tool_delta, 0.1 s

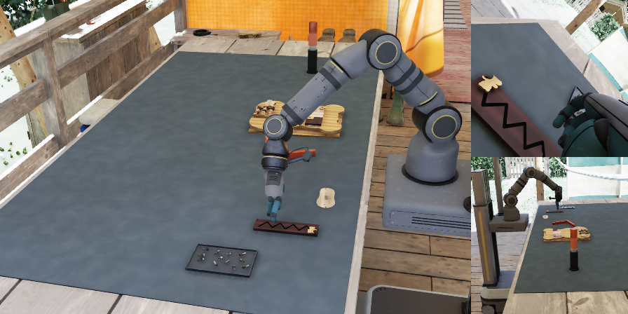R 69 802 1231, 0 100 0, -23 0 -97, 32, tips 13 9 91, 13 70 92, 5 37 62. Base. Camera 831, -2 46 89, 100 4 0

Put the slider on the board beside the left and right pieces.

R521507516500500500500t500499501i500501500m500500500 B500500500
